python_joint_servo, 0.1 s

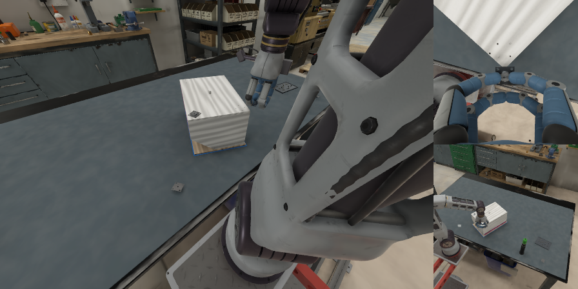R joints 47 -11 126 2 64 23, 542 -228 189, 3 1 -100, 33 -94 0, 11, tips 18 -14 131, 18 12 130, -18 6 129, -18 -6 130. Torso joints 221. Base. Camera 311 138 435, 53 -45 -72, -65 -76 0
arm.servo_j([0.822, -0.190, 2.205, 0.033, 1.116, 0.400])
arm.gripper.move(0.011)
arm.move_thumb(0.018, -0.014, 0.131)
arm.move_index(0.018, 0.012, 0.130)
arm.move_middle(-0.018, 0.006, 0.129)
arm.move_ring(-0.018, -0.006, 0.130)
torso.move(0.221)
base.move(0.000, 0.000, 0.000)

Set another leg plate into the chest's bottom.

arm.gripper.move(0.000)
arm.move_thumb(0.018, -0.010, 0.128)
arm.move_index(0.018, 0.007, 0.127)
arm.move_middle(-0.018, 0.002, 0.127)
arm.move_ring(-0.018, -0.002, 0.127)
